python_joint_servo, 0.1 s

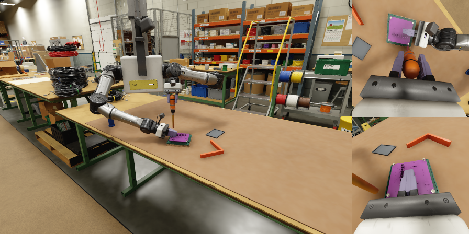R joints 69 10 -106 81 -70 -10 -37, 539 174 50, 32 92 -24, 95 -33 0, 0. L joints 79 47 -69 124 75 -94 -124, 473 174 233, 31 -10 -95, -30 -95 0, 31. Torso joints 260. Base. Camera 1561 51 537, -93 12 -35, 14 99 -2
right.servo_j([1.212, 0.176, -1.847, 1.412, -1.222, -0.169, -0.642])
right.gripper.move(0.000)
left.servo_j([1.372, 0.822, -1.209, 2.169, 1.306, -1.649, -2.162])
left.gripper.move(0.031)
torso.move(0.260)
base.move(0.000, 0.000, 0.000)

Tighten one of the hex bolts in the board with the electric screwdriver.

right.servo_j([1.213, 0.175, -1.853, 1.410, -1.216, -0.168, -0.643])
left.servo_j([1.374, 0.822, -1.208, 2.170, 1.307, -1.651, -2.161])
left.gripper.move(0.000)
